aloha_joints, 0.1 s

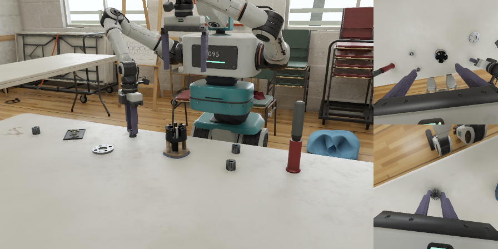R joints -41 133 23 125 -75 52 -98, 364 -280 30, 0 0 -100, 47 88 0, 31. L joints 116 6 -76 68 109 -114 69, 441 8 325, 1 0 -100, 0 -100 0, 128. Torso joints 254. Base. Camera 1467 507 515, -85 -41 -33, -43 90 -1
[2.020, 0.110, -1.329, 1.195, 1.911, -1.986, 1.210, 1.00, -0.714, 2.329, 0.393, 2.182, -1.315, 0.902, -1.712, 0.24, 0.254, 0.000, 0.000, 0.000]

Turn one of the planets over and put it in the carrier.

[2.016, 0.118, -1.327, 1.204, 1.913, -1.979, 1.221, 0.69, -0.709, 2.318, 0.392, 2.182, -1.311, 0.903, -1.722, 0.01, 0.254, 0.000, 0.000, 0.000]
